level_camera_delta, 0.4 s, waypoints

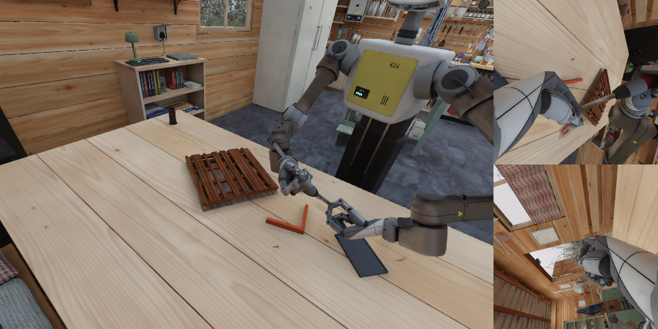R 184 293 420, 45 -70 -56, -45 36 -82, 0, tips 25 84 119, 25 83 97, 6 39 68, -12 34 64. L 301 469 487, -51 -11 86, 56 -80 22, 0, tips 19 -45 122, 20 -56 123, 7 -48 68, -11 -46 61. Base. Camera 605, 5 57 82, 100 -9 0

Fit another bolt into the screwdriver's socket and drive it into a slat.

R500500500500500499501t503513490i500494498m500502497r500503497 L499499500512510503500t497491496i501507496m500500500r500500500 B500500500
